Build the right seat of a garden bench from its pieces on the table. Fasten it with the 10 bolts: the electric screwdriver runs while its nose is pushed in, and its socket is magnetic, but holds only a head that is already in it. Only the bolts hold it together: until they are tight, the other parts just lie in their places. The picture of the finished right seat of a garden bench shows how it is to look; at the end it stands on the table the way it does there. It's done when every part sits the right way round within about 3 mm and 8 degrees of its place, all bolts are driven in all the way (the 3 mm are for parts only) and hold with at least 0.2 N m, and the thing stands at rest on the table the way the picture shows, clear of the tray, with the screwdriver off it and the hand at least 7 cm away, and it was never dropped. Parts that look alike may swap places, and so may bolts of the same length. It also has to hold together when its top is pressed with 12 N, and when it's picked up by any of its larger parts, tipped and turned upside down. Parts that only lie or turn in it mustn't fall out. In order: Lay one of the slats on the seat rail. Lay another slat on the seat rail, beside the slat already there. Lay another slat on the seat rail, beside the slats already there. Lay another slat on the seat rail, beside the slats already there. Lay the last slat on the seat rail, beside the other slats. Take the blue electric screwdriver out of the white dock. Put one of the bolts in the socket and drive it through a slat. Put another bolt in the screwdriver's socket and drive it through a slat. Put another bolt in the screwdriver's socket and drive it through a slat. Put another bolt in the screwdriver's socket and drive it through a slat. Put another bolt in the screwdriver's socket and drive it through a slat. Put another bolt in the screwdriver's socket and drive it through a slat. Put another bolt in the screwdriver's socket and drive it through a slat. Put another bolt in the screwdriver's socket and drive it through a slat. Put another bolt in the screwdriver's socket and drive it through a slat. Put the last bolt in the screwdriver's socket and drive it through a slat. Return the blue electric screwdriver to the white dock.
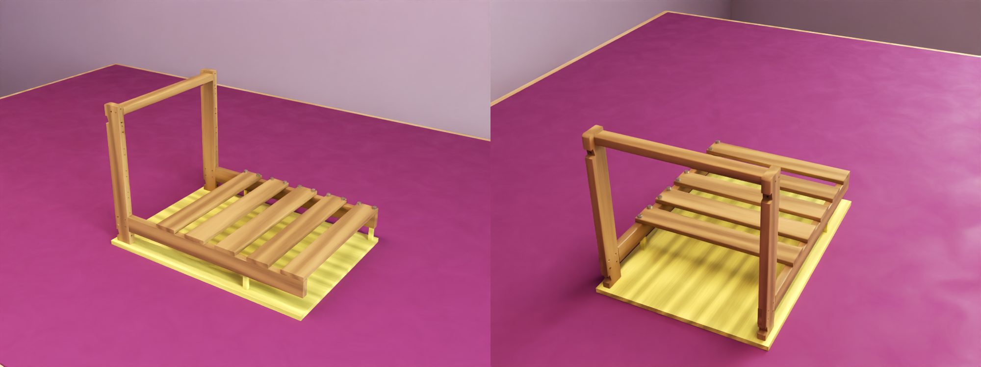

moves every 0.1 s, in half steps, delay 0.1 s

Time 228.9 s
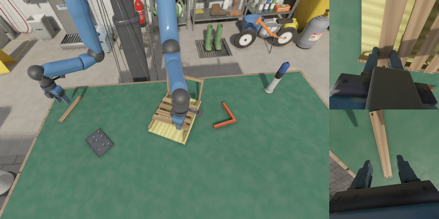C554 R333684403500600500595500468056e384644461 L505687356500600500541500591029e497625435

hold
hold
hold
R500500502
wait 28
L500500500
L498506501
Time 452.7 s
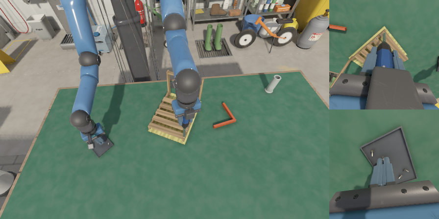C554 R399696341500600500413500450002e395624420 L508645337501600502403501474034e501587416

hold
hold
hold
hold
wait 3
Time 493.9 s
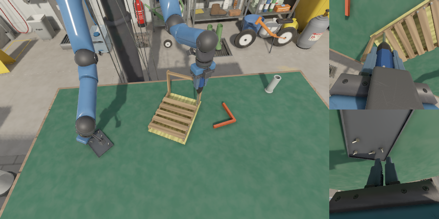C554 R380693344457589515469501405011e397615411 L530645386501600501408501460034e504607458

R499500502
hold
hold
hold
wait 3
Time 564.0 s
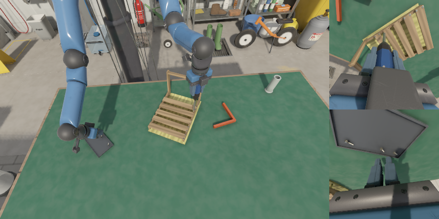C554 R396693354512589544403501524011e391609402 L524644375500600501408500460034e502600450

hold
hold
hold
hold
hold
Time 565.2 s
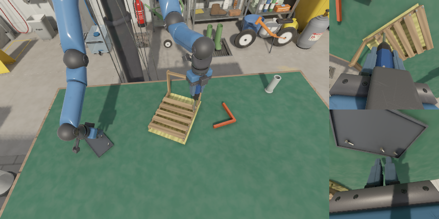C554 R396693354512589544403501524011e391609402 L524644375500600501408500460034e502600450

R499506495486498503500 L504514500
R499512490472494504500 L504514500
R498514485458492507500 L503510502
R496516484454490510500 L503506502
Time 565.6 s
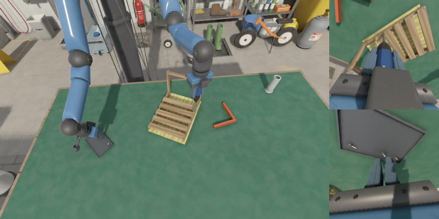C554 R395695352508595530402502521011e391614409 L525648375500600501408500460034e503600450

R496516484456490511500 L502504501
R497514486467494508500 L500502500
R499512490481496505500
R500514493
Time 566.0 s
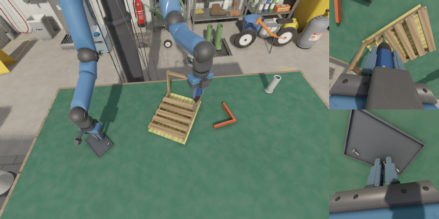C554 R395698349501600503401500515011e393621425 L525648375499600501408500460034e503600450

R501514498497500501497
R500508500
hold
hold
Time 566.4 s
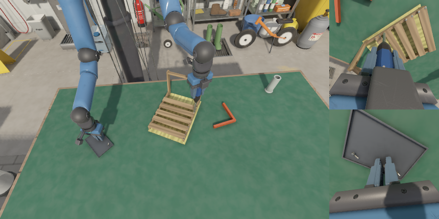C554 R395701348500600500401500514011e393622426 L525648375500600501408500460034e503600450

hold
R500498500500500500497
hold
hold
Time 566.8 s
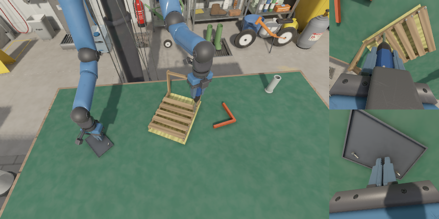C554 R395701349500600500401500514006e393622426 L525648375500600501408500460034e503600450

R501500498500500500507
R501498494
R501494487
R500494474
R500498465
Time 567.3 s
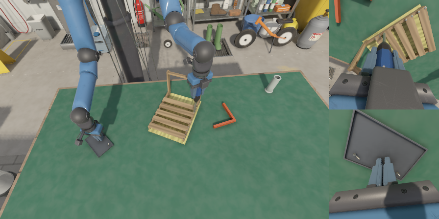C554 R395700347500600500401500514006e393621425 L525648375500600501408500460034e503600450

R500502469
R500504481500500500515
R500502493500500500505
R499500497500500500497
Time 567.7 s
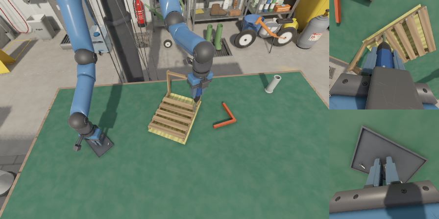C554 R395701341500600501401500515020e393618417 L525648375500600501408500460034e503600450

hold
hold
hold
R502500501
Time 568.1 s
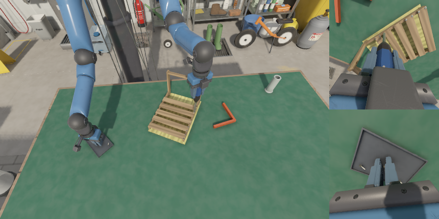C554 R395701341500600501401500515011e393618417 L525648375500600501408500460034e503600450

R501498505500500500497
R502498513
R503498518
R504498521500500500497
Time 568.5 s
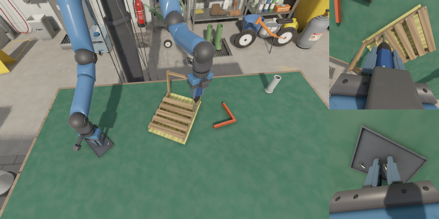C554 R395701342500600501401500515016e393619419 L525648375500600501408500460034e503600450

R504500521500500500497
R501500517
R501500510
hold
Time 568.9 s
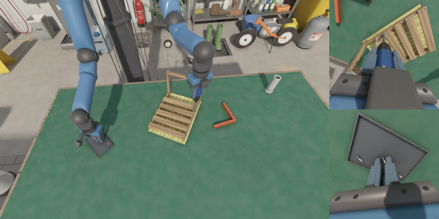C554 R395700346500600500401500514011e393621424 L525648375500600501408500460034e503600450

hold
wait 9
L500500500
L500494500
L500490500
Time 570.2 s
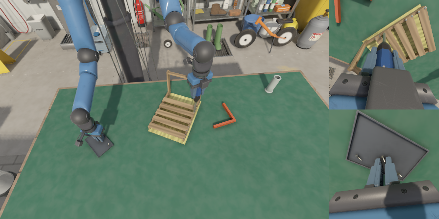C554 R395700347500600500401500514011e393621424 L525648375500600501408500460034e503600450

hold
L499496502
L501502503
L501504503
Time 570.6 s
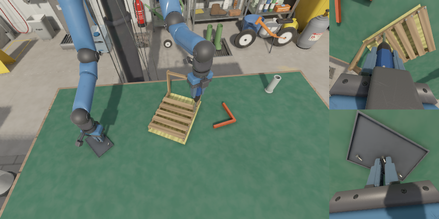C554 R396700346500600500401500514011e393621424 L525648375500600501408500460034e503600450

L500504500
L498506499
hold
R500500500
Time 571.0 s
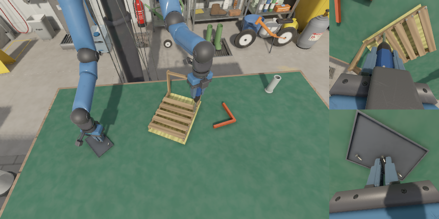C554 R395700347500600500401500514011e393621424 L525649375500600501408500460034e503600450

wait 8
L499502502
L500494500
L500488500
L501478498500498500500
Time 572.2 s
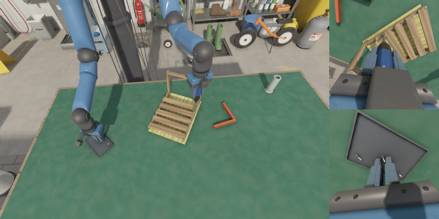C554 R395700347500600500401500514011e393621424 L525648375500600501408500460034e503600451

L500476496
L499484497
hold
hold
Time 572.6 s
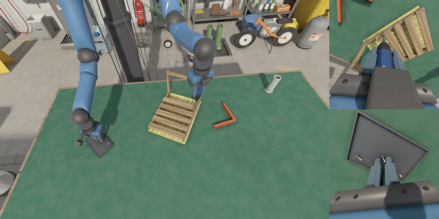C554 R395700347500600500401500514011e393621424 L525645374500600501409500459034e503599449

hold
hold
hold
hold
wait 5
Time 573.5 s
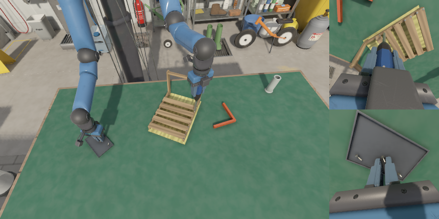C554 R395700347500600500401500514011e393621424 L525645375500600501409500459034e503599450

hold
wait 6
L498504503
L497512505
L496514502
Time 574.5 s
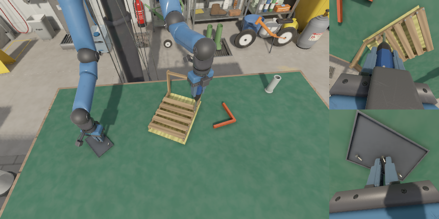C554 R395700347500600500401500514011e393621424 L525645375500600501409500459034e503599450

L497510501
L499506502
L501504503
L501504503
